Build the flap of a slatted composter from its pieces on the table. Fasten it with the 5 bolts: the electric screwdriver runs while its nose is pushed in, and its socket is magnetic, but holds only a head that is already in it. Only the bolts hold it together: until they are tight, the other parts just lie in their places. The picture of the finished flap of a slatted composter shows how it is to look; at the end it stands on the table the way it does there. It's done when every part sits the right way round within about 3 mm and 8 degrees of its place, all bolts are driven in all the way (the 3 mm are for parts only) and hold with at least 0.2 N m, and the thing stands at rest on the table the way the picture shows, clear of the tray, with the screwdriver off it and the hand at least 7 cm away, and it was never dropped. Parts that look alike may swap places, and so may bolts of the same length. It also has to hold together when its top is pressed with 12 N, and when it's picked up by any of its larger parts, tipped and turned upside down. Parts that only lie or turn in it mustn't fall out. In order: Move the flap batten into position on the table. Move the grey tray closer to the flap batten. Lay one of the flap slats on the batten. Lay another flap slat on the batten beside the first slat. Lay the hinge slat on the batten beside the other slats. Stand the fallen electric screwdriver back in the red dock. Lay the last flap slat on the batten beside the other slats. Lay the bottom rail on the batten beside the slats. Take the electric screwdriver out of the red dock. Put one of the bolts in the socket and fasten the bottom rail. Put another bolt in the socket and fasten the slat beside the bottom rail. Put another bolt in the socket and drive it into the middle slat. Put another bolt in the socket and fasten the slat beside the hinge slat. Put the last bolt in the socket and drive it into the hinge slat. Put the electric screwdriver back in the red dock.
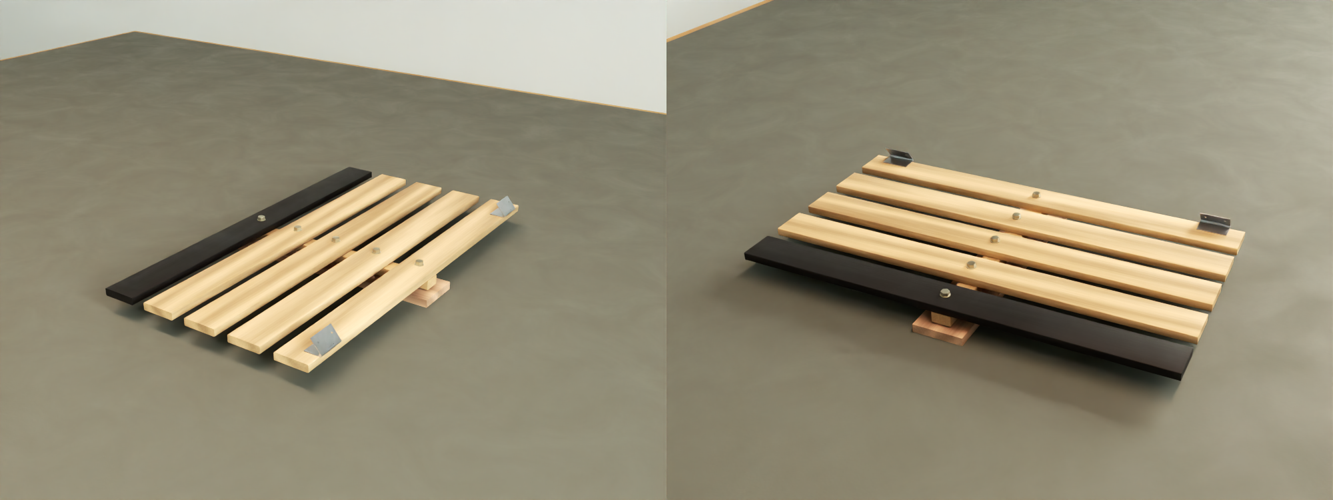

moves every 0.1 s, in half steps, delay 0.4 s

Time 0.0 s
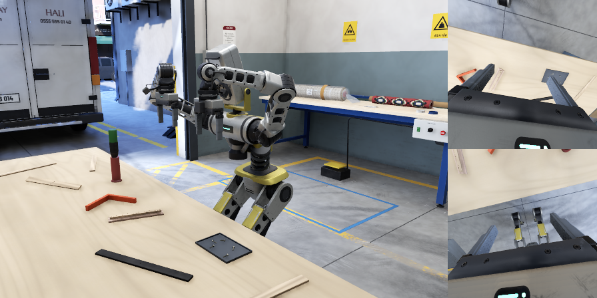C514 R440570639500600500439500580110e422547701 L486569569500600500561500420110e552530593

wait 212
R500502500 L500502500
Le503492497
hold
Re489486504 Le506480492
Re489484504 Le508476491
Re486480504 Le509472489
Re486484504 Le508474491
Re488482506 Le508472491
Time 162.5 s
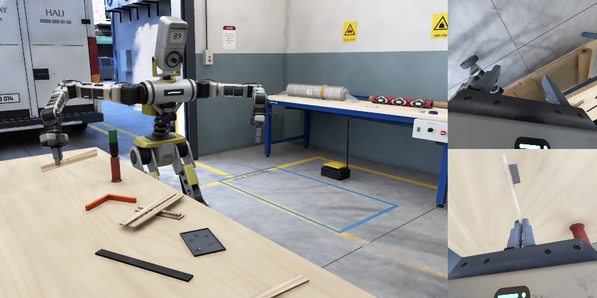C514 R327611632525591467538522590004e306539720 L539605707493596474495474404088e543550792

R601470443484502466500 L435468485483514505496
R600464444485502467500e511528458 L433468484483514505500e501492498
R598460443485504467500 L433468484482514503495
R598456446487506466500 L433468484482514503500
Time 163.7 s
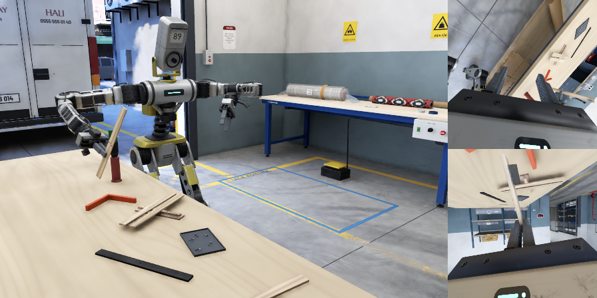C514 R390591597570540441559515579004e314552690 L496584697475579444473439426061e543549792

R499498502e500494500
hold
hold
Re501492498
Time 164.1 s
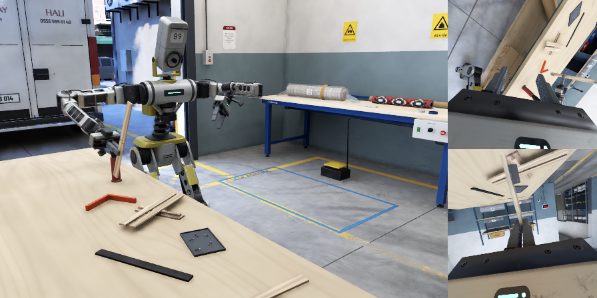C514 R402588592570534437565505575004e320549680 L489580696470575440469433432061e543549789

hold
hold
Re501492498
hold
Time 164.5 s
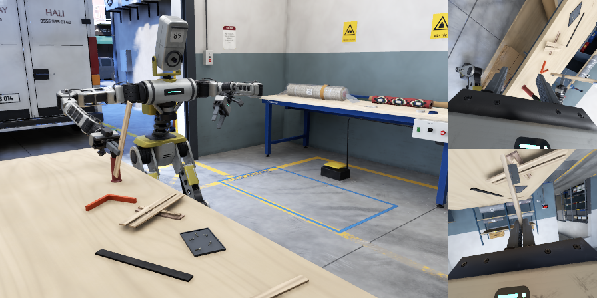C514 R402588592570534437565505576004e320548680 L489581696470575440469433432061e543548789

hold
Re501494498
Le501506498
Re501492498
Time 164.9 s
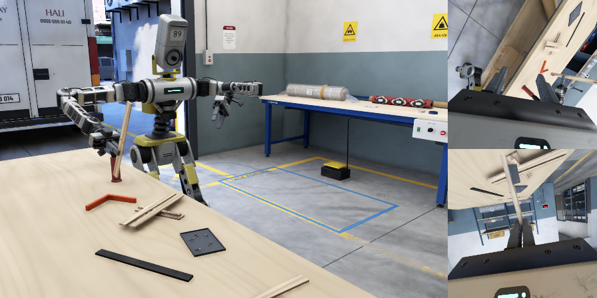C514 R402588592570534437565505576004e320547680 L489580696470575440469433432061e543547789

hold
hold
Re501492498
Le501506498
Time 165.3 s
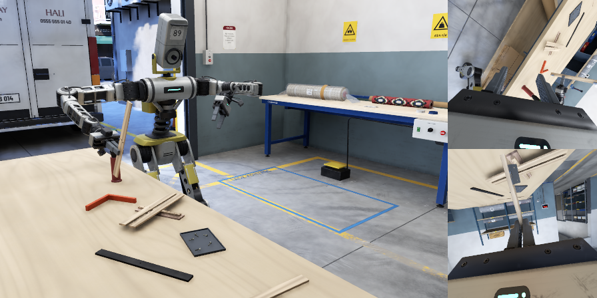C514 R402588592570534437565505576004e320545679 L489581696470575440470433432061e543547789

Re503490497
hold
hold
Re503492497
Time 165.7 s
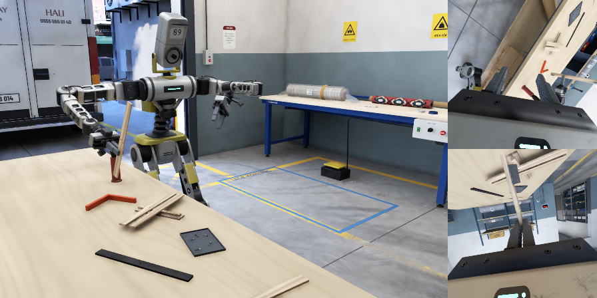C514 R402588592570534437565505576004e320544679 L489580696470575440469433432061e543547789

Le503506497
Re504488498
Le503506497
Re507480495
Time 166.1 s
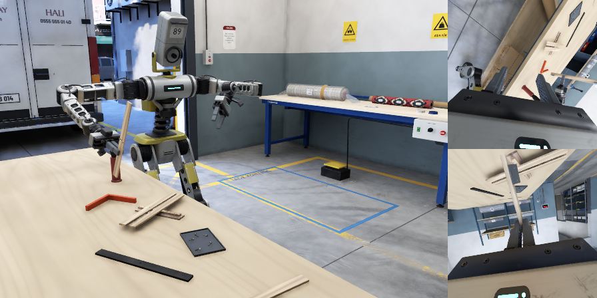C514 R402588592570534437565505576004e321543679 L489581696470575440469433432061e543547790

R510506500501502498500e509492492 L496500499500500500497
R543490491508506491500e518510478 L484486495494504501500e502498491
R574488485513512484500e521560474 L471486494492506501500
R593502493521514486500e527620476 L471486494493506502500e503506484
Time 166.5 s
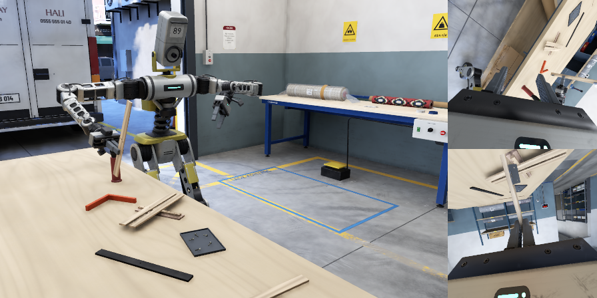C514 R402588592570534437565505576004e321541678 L489581696470575440469434432061e543547790

R601504505527512489500 L477482494494504501500
R616510522542510490500 L485490496
R636518542557510490500 L496496499497502500503
R636542567573508493500
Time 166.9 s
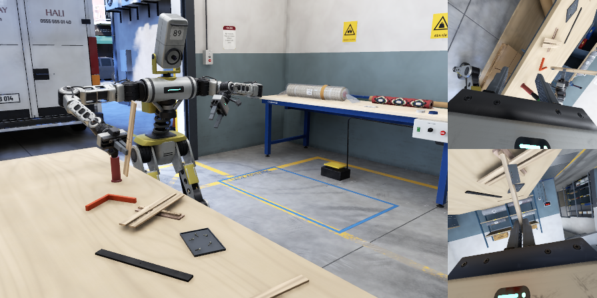C514 R412587590570534437568496573004e324545674 L485579695468572438468431435058e543549788

R623554590579504498500 L500502500499500502495
R606550610573494505500
R583528601548486511500
R568508591534480512500
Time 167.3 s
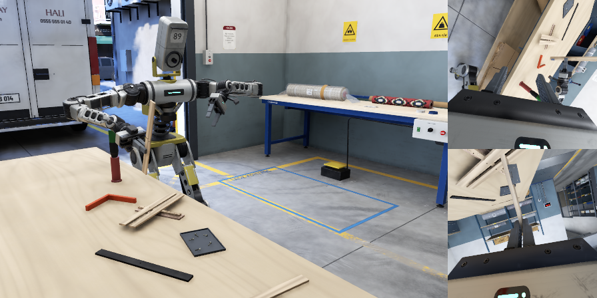C514 R430587592569539439569489571004e332556668 L483577694467571437467429438061e543547786

R564512601534478512500
R562510605534476512500
R555508607534472515500 L500500500
R545500609533470514500
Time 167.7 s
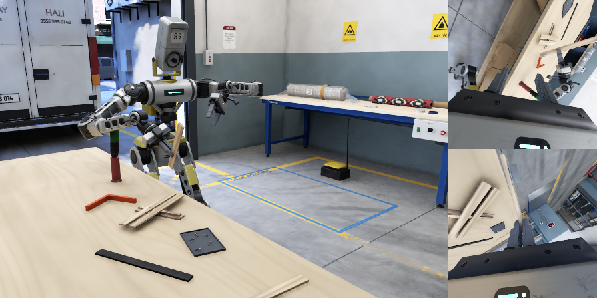C514 R451595612569564465568461563004e349577663 L482577694467570437467429438056e543548786

R537494610531468512500
R529488614531466512500
R519482616531464512500
R514478619530462511500
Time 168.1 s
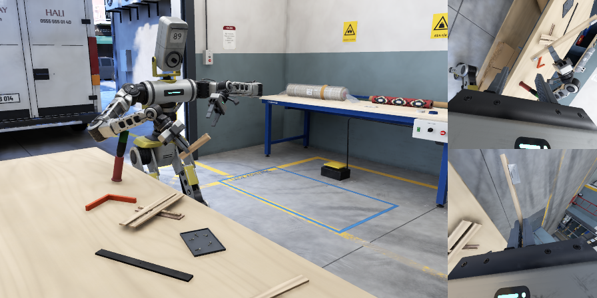C514 R464598635566575496559451564004e361579660 L482577694467570437467429438056e543548786

R509476618528462513500
R509476613527464511500
R508476602525466510500
R505480579521474506500
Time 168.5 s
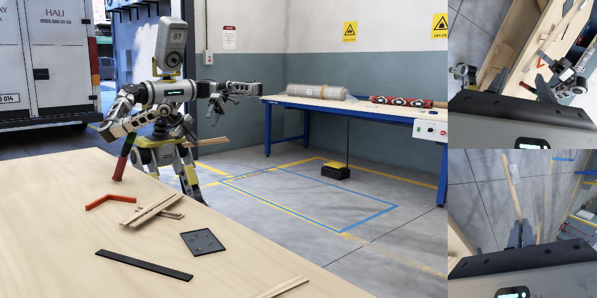C514 R469595660556578529548441565004e372580658 L482577694467570437467429438056e543548786

R503486557515482504500
R500492531509490502500
R501496511
hold
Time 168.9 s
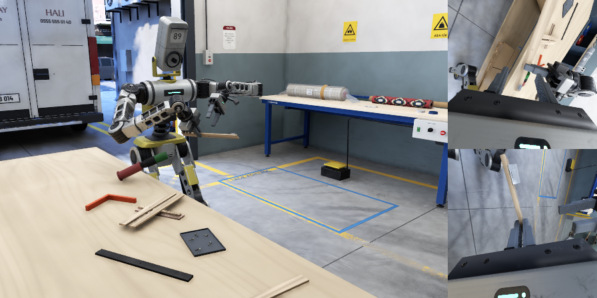C514 R471590683538573556536432564004e384581658 L482577694467570437467429438056e543548786

R500500500500500500500
hold
hold
hold
hold
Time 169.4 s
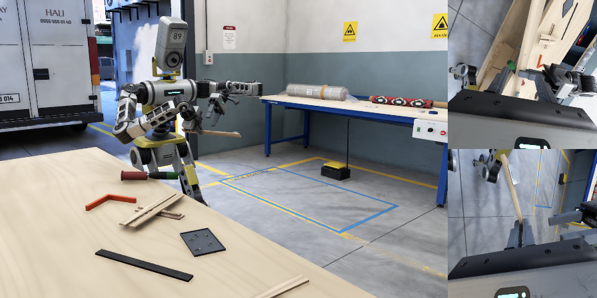C514 R472588688534571562533429563004e389582659 L482577694467570437467429438056e543548786

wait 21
L498504496501500498496
L496514486
L491524477500500500494
L487532471498500499500
L487534471500500497497
L488528477
L491520482
L493514487
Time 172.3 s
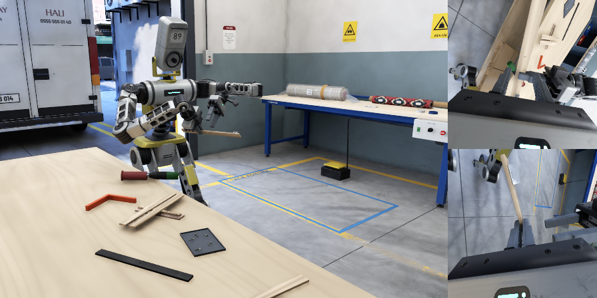C514 R472588688534571562533429563004e389582659 L481580691467571437467429437046e543549783

L494512488
L494512488
L495510491
hold
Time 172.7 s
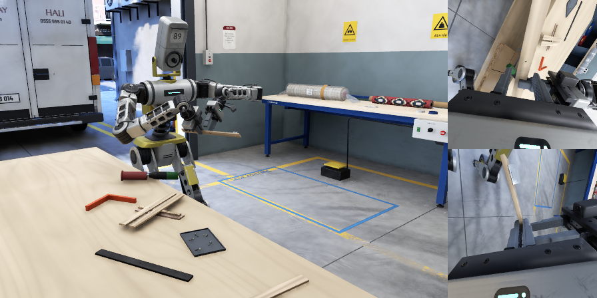C514 R472588688534571562533429563004e389582659 L479586686468571437466430437043e541552777

hold
hold
hold
hold
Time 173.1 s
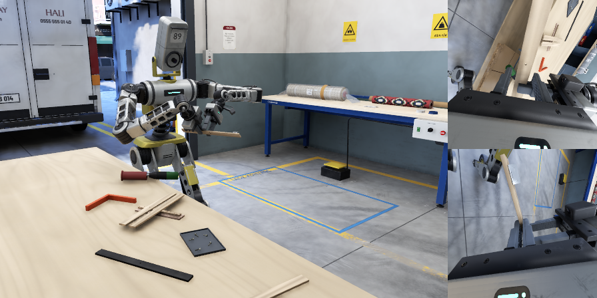C514 R472588688534571562533429563004e389582659 L477588684468571437466430437043e541553774

L500500500500502500497
hold
L501500498500500500497
hold
L500500500500500500497
hold
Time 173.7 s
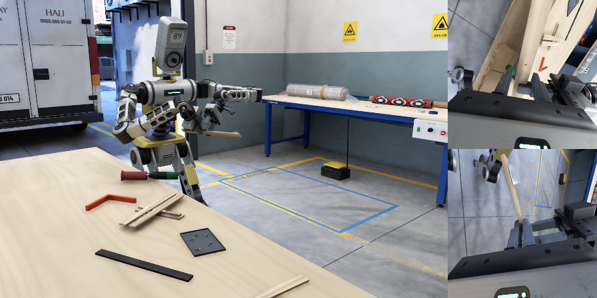C514 R472588688534571562533429563004e389582659 L477588684468571438466430438040e541554774

L500500500500500500497
hold
L500500500500500500497
hold
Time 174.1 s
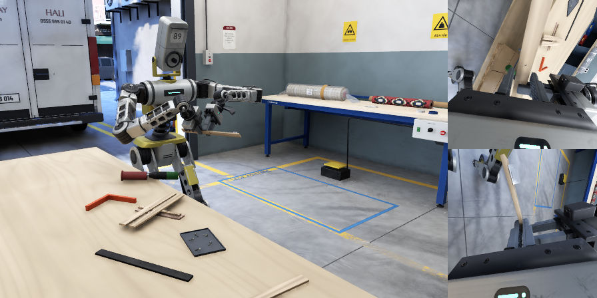C514 R472588688534571562533429563004e389582659 L477588684468571437466430438034e541554774

L500500500500500500497
hold
L500500500500500500497
hold
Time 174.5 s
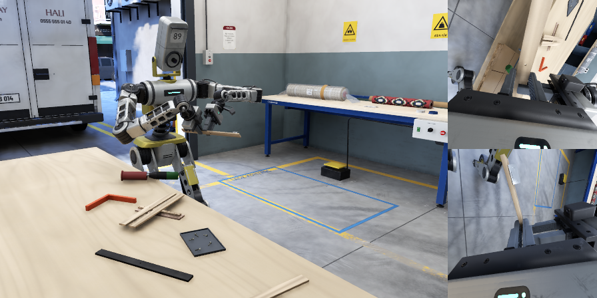C514 R472588688534571562533429563004e389582659 L477588684468571437466430438026e541554774

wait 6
R500500500500500500522 L500500500500500500490
hold
hold
hold
R497494495
R493482487
R487472474
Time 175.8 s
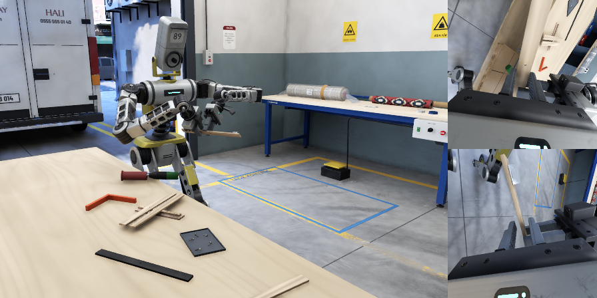C514 R472588688534571562533429563026e389582659 L477588684468571437466430438026e541554774

R484466466
R481466466
R486470473
R491480482
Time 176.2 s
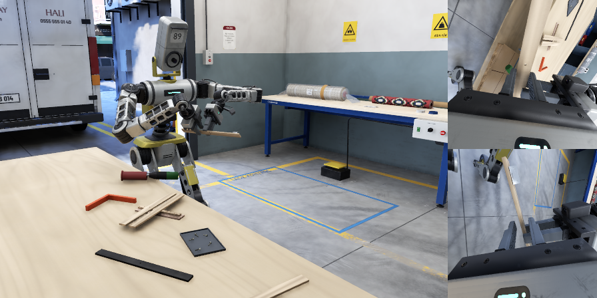C514 R471586686534571562533429563026e388581658 L477588684468571437466430438026e541554774

hold
hold
hold
hold
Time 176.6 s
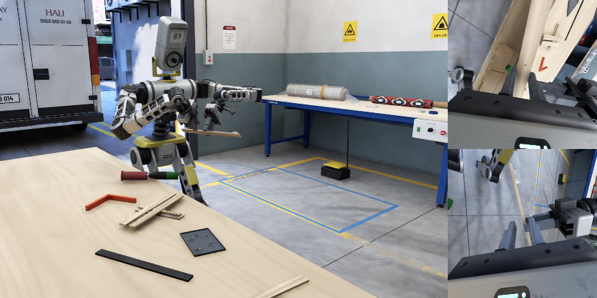C514 R467579680534571562533429563026e387577656 L477588684468571437466430438026e541554774

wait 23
R498500499499506502500
R498500499499514502500
R498498496497524503500 L500504497501498498500
R498498496496536505500 L499512494507496498500
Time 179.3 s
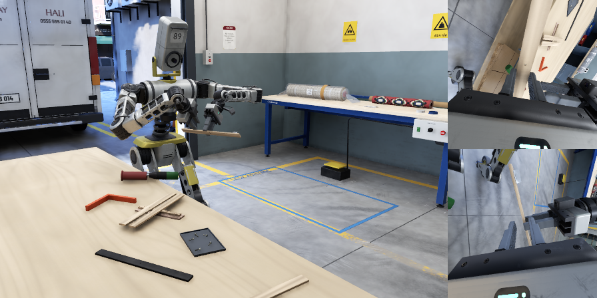C514 R467579680534571562533429563026e387576656 L477588684468571437466430438026e541554774

R495498493495550506500 L500522490514494496500
R491496492494560508500 L500530484518492494500
R486496489494570511500 L498540477525490492500
R486496486493578512500 L499548473529488490500
